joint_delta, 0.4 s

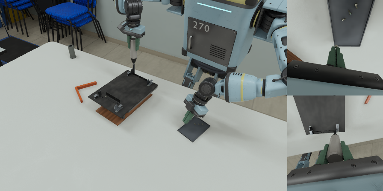R joints 97 67 -81 128 -90 94 51, 357 -293 273, 0 0 -100, 18 -98 0, 33. L joints 85 37 -106 108 -130 56 -122, 443 120 64, 29 -19 -94, 44 89 -4, 2. Torso joints 491. Base. Camera 1107 371 826, -59 -46 -67, -63 77 3

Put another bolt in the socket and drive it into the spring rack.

R494499498498493495499468 L460523598445706426591499 B500500500
